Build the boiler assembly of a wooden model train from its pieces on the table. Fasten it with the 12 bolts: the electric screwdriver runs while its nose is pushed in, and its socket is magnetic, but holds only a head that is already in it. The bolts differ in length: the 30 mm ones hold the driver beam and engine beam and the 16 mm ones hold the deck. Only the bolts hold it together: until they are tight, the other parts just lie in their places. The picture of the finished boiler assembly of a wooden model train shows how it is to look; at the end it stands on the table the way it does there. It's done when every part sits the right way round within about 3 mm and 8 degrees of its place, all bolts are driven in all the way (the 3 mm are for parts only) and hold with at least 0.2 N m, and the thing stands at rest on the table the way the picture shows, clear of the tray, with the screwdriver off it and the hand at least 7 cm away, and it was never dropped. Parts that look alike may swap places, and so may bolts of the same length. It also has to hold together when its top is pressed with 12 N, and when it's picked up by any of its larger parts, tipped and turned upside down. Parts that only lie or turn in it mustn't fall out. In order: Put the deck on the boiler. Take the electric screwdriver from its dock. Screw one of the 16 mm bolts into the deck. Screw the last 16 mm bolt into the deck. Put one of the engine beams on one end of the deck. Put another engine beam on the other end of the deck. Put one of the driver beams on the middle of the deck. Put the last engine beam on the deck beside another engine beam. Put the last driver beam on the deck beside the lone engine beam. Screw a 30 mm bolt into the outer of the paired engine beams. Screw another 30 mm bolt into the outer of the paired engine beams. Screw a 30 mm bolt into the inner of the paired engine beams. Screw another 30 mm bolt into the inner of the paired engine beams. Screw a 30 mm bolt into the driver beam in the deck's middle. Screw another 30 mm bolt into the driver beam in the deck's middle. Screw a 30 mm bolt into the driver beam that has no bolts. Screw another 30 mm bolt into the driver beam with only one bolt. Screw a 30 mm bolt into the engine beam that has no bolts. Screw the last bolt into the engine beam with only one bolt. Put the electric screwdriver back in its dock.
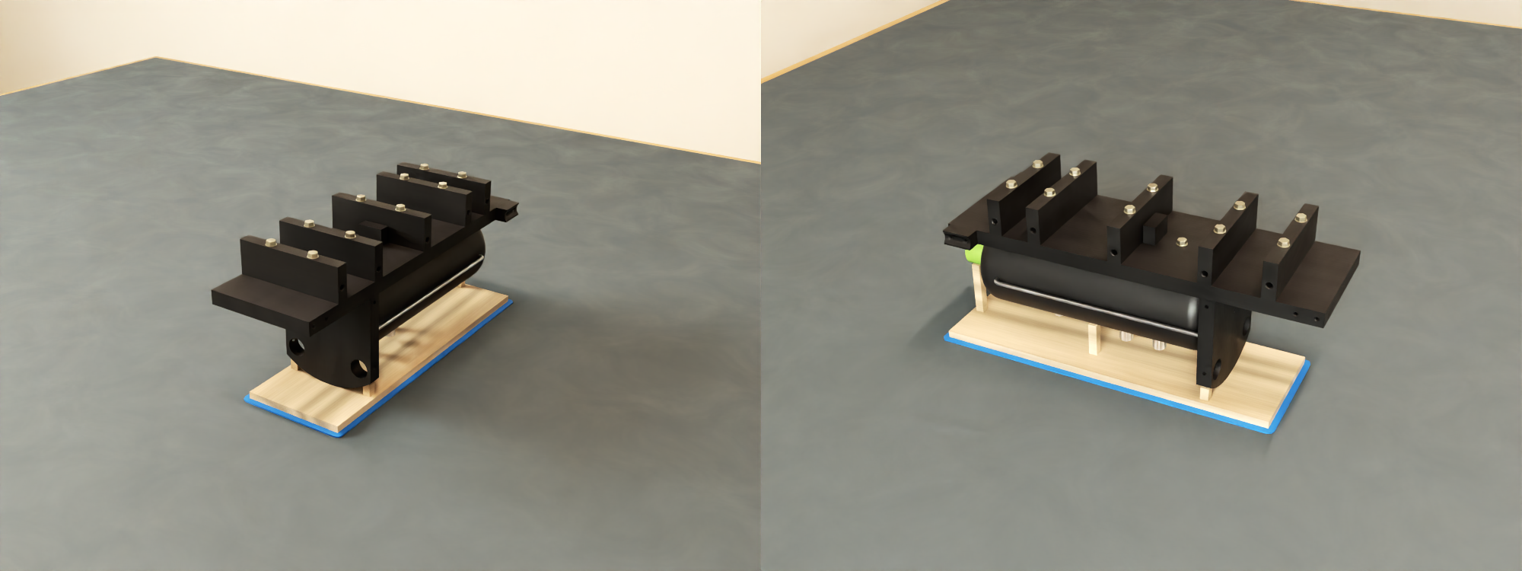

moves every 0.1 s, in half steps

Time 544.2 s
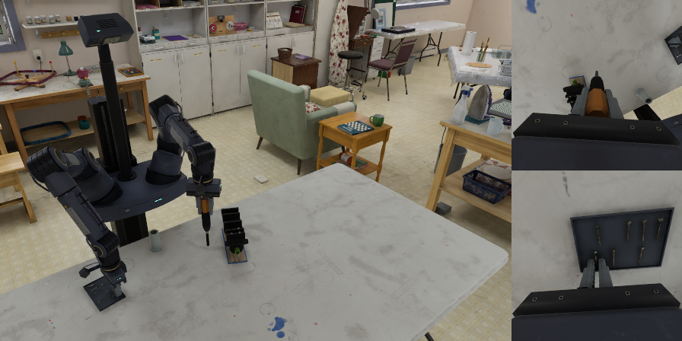C529 R372766496500600500432500574002e333641513 L453693520500600501400500508028e410623586

R501500502
hold
hold
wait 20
R501498502 L499496502500504500500
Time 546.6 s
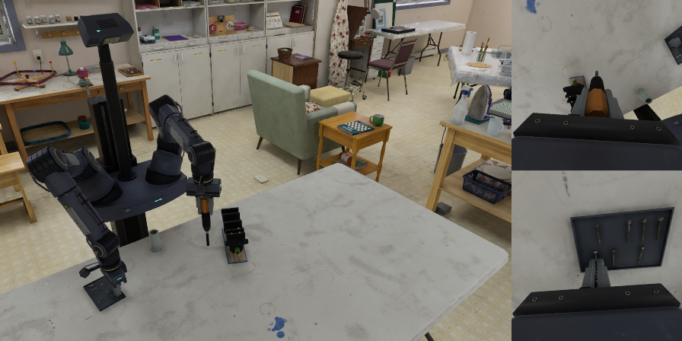C529 R372766496500600500432500574002e333642513 L453693520500600501400500508028e410623586

R501494502 L499492502500510500500
R501488502499504498500 L501486502500522500500
R503480503501512496500 L501480502500536500500
R510474506504524491500 L501478504498550501500e507498504
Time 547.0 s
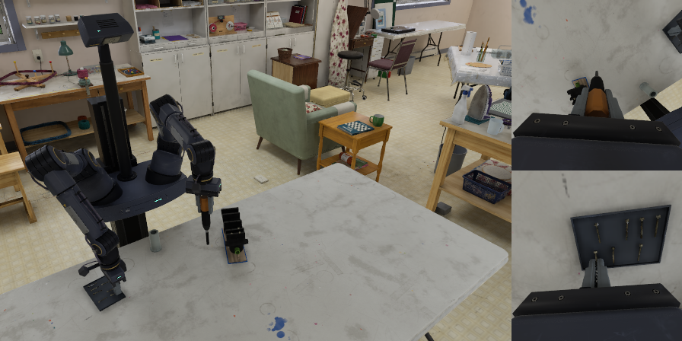C529 R372764496502600500436501577002e331640514 L453691520500600501403500524028e412623586

R517472508506538486500 L501478504498560501500
R525472507508548483500 L499480502500564500500
R534474509511554480500 L501482502500566500500
R539478512512556478500 L501484502500564500500
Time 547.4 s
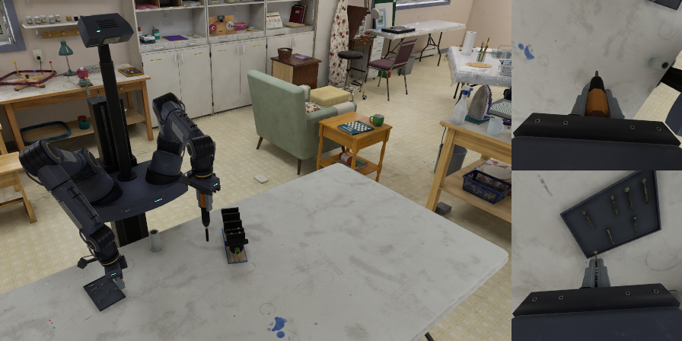C529 R377758498515599504466502594002e327637515 L453688520500600501426500567028e414621588

R544478515517558479500 L501484502500564500500
R547478518519558480500 L501486502500564500500
R551478519523558479500 L501488502500566500500
R553478518525556478500 L499488504500566500500
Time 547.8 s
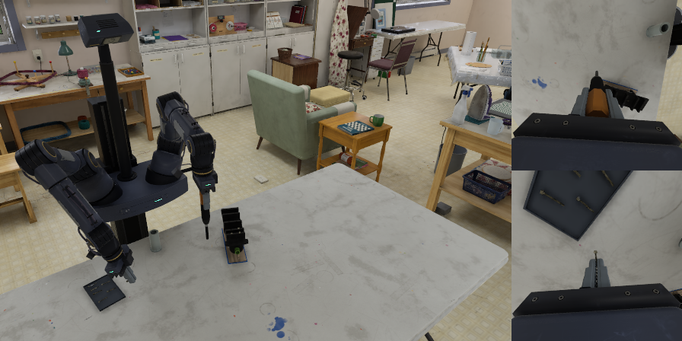C529 R388754501533594507510489599002e324637515 L453685520500600501467500594028e417621590

R555478518528556480500 L499490504500564500500
R555478520531556479500 L499492502500564500500
R557478519534556480500 L499492502501566502500
R559478517536554481500 L499492504501566502500
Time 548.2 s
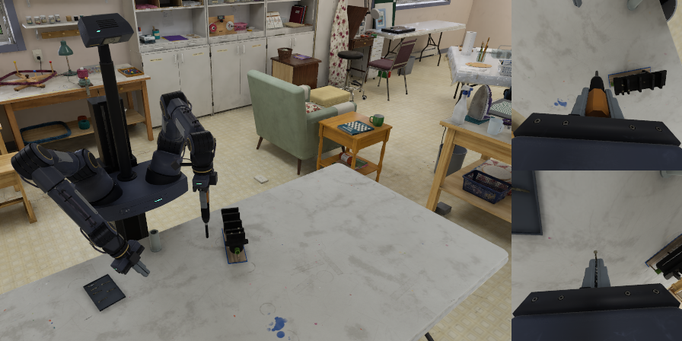C529 R400749505550586510546463580002e322639513 L453684520500600501516499599028e420620591

R557478517538550481500 L501494504500564500500
R553478518540548480500 L501496504500564500500
R553480518543546482500 L501498504500564500500
R555482518545544483500 L499500502500564500500
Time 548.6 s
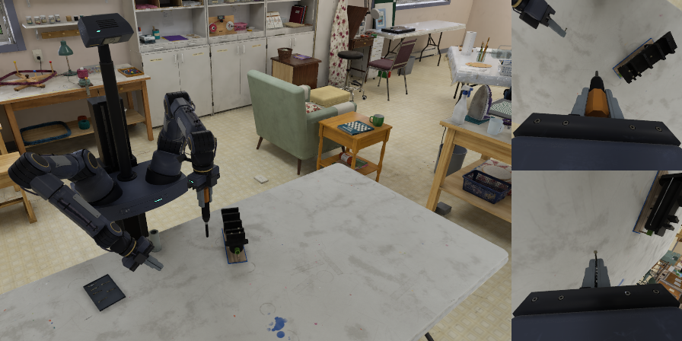C529 R413745508566574514564436542002e319646510 L453683520500600501562499579028e423620593

R555482518545542483500 L499502502500564500500
R555482518549540484500 L499506504500566500500
R555480520551540483500 L499510504500564500500
R554480520551536483500 L499514504500554500500
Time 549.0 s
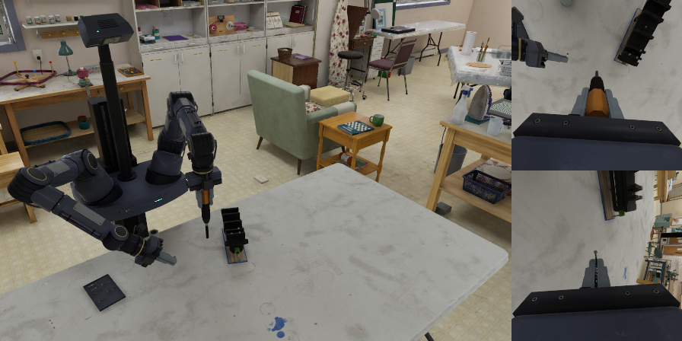C529 R425741512578560516561421494002e318657505 L453685520500600501592500540028e425620594

R551482519556534484500 L501518502498540501500
R553484518558532484500 L501518502498526501500
R551486519558530484500 L501514502500514500500
R549486517560526485500 L499510502
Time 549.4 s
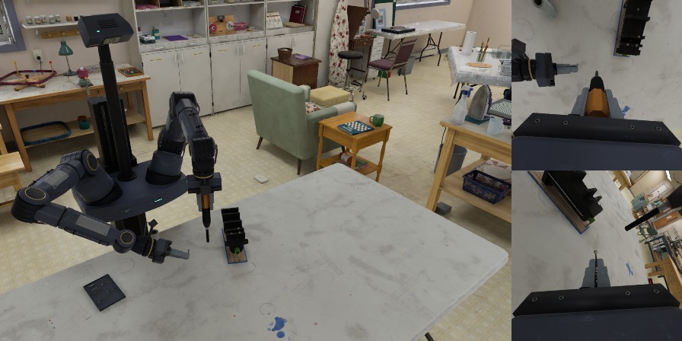C529 R435739515587545518548426453002e316674502 L453689520500600500598500520028e427621594

R544486517560524485500
R542488515560520485500 L501500502
R538490516559516487500
R535494515559514487500
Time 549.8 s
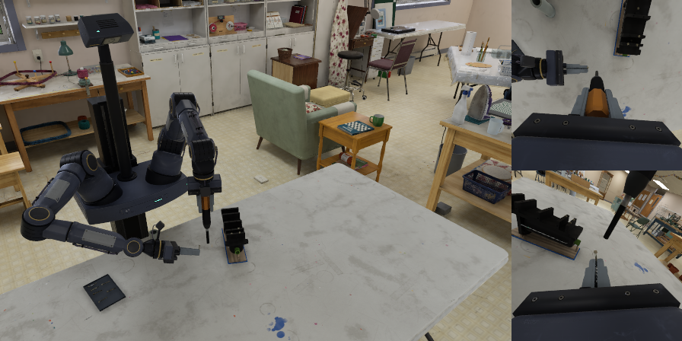C529 R446736519595525520529458414002e318691502 L453691520500600501598500519028e427621593

R532496512559512487500
R525498507552510487500
R519498507543508490500
R512500507529504494500
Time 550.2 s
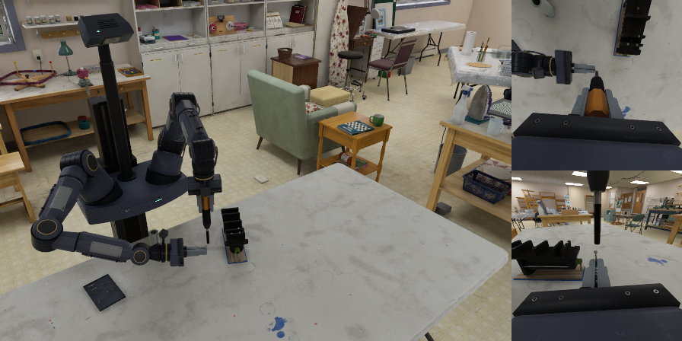C529 R452736520598509519519494402002e321705504 L453691520500600501598500519028e427621593

R508498506515502496500
R505498505506500498500
R503498503
R503498503
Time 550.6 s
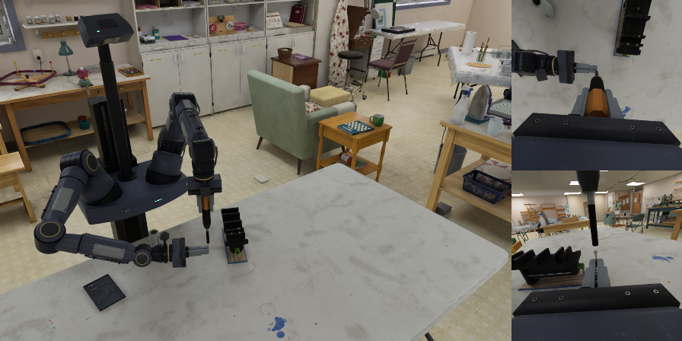C529 R453736521598506519519501402002e322707505 L453691520500600501598500519028e427621593

hold
hold
R499498502
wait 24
L499500504
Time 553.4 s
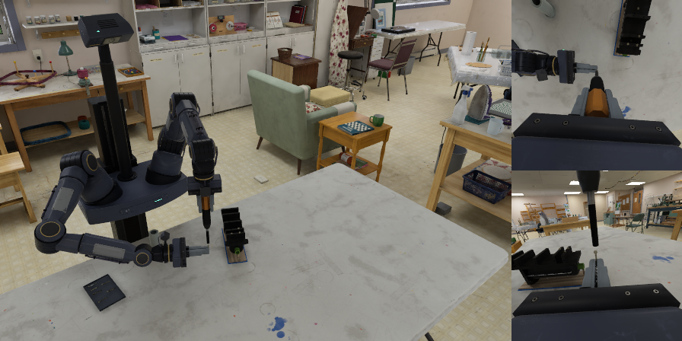C529 R454736521598506519519501402002e322707505 L453691520500600501598500519028e427621593

L500506506
L500508506
L499504504
L499502502
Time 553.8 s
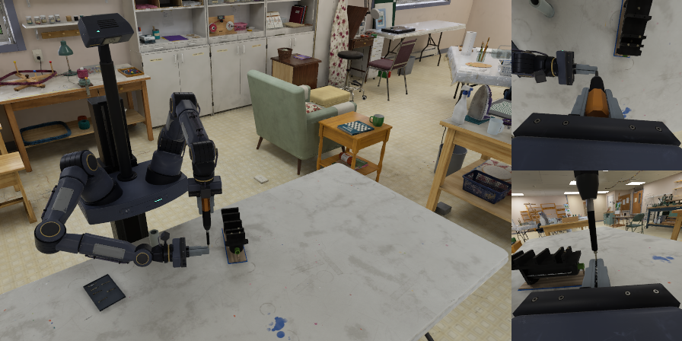C529 R454736521598506519519501402002e322707505 L453693520500600500598500519028e427621594

hold
L499500502500488500500
L499500502500466500500
L499500502500440500500e483500490
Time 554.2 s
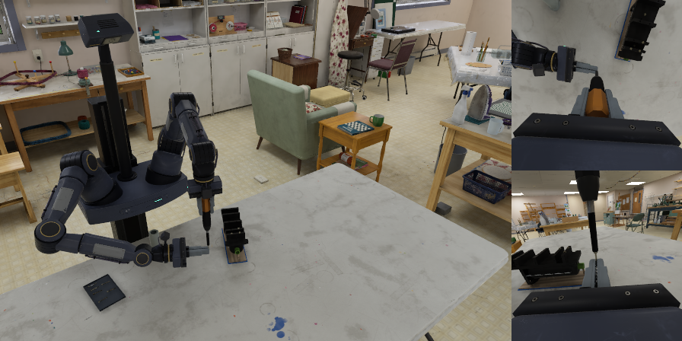C529 R454736521598506519519501402002e322707505 L453693520500600500593500537028e427621593

L501498504500420500500
L499498502500410500500
L499498502500402500500
L497496503500398500500
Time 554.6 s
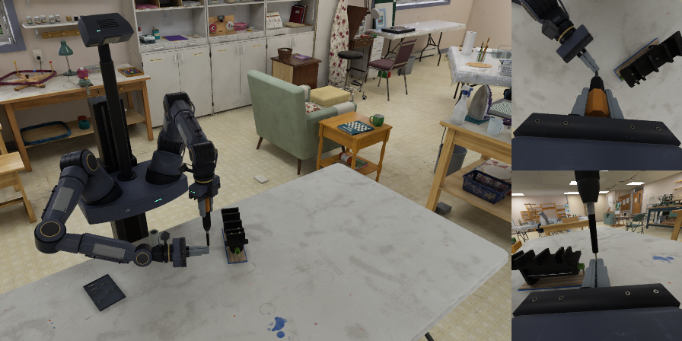C529 R454736521598506519519501402001e322706505 L453693520500600501546500589028e422620591

L497496503500400500500
L499496502500402500500
L499498504500400500500
L499498504500398500500
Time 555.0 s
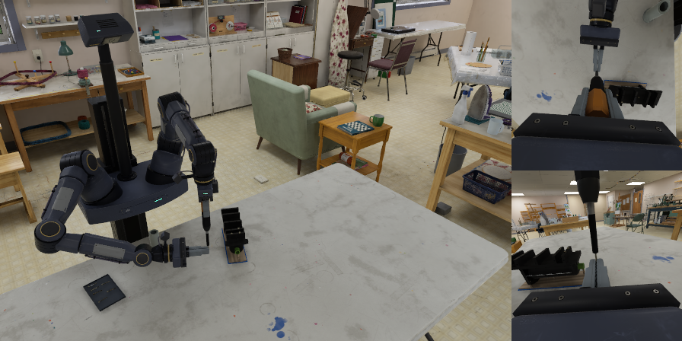C529 R454736521598506519519501402001e322706505 L453694521500600501472499596028e417621590

L499496502500400500500
L499496502500402500500e474512482
L499498502499400498500
L499498502499404498500
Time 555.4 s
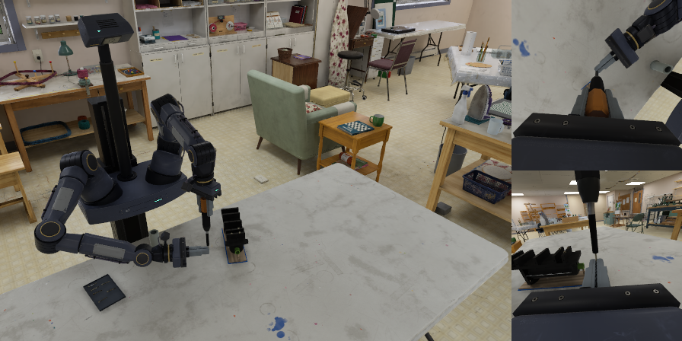C529 R454736521598506519519501402001e322706505 L453694521500600501414500551028e412622587

L501498502499414498500
L501498504500432500500
L501498502500456500500
L501496502499478498500
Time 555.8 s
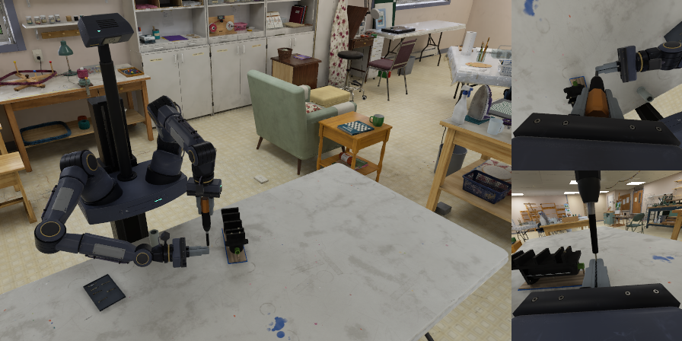C529 R454736521598506519519501402001e322706505 L453694521500600501400499510028e409624585

L501494502499492498500
L501494504
L501494504
hold
hold
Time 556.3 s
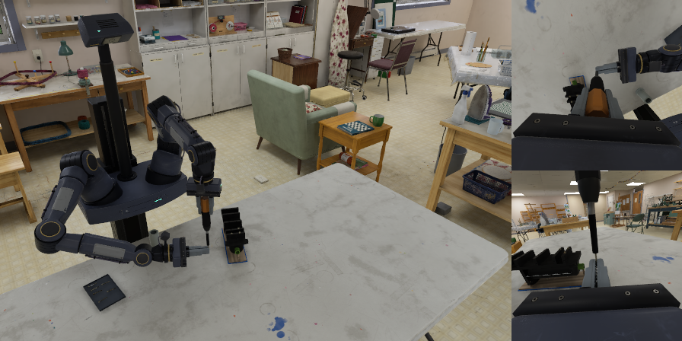C529 R454735521598506519519501402002e322707505 L453693521500600501400500508028e409624585

hold
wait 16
L499500504
hold
R499498502500500500514
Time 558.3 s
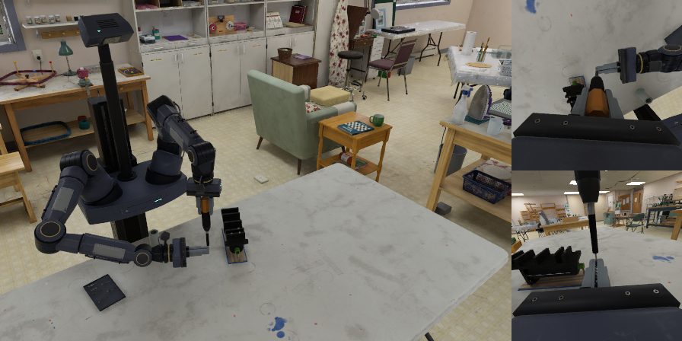C529 R454736521598506519519501402002e322707505 L453694521500600501400500508028e409623585

R499498502500500500507
hold
L501498502
hold
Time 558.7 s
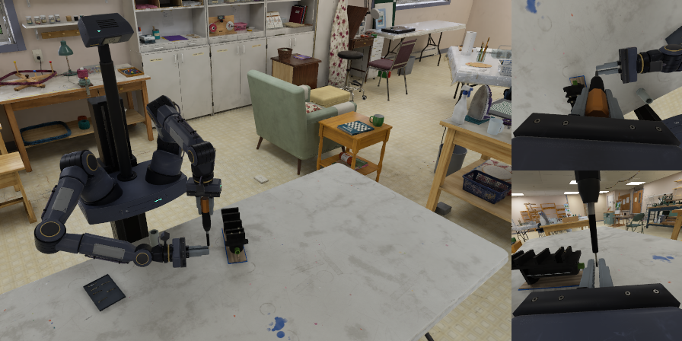C529 R453736521598506519519501402007e322707505 L453694521500600501400500508028e409624585

hold
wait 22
R498498501 L501496504
R492498500 L502490508500508500500
R483500499496500501500 L506484515500518500500
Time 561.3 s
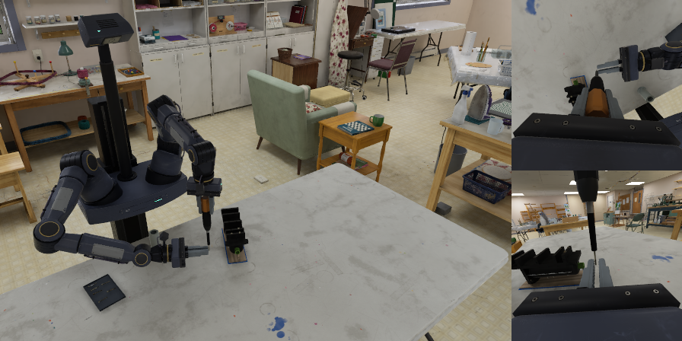C529 R452736521598506519519501402007e321706505 L454693521500600501401500512028e409623585

R470502498484498502500 L511476524500532500500
R459504495473496506500 L518474534500544500500
R452508493457494508500 L526474547501554502500
R450512493443490512500 L531478558501562502500
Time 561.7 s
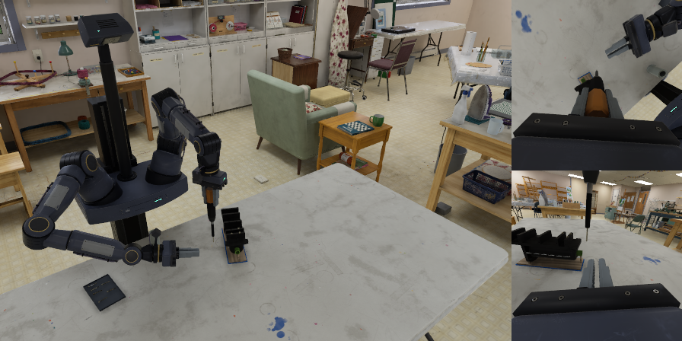C529 R443738519597516519523476406007e315701504 L458688530500600501412499547028e412618591

R452516491433488515500 L536484567500564500500
R452516493432484515500 L534490567500566500500
R452518493432480515500 L536494567500568500500
R452518493433476515500 L534500561500564500500
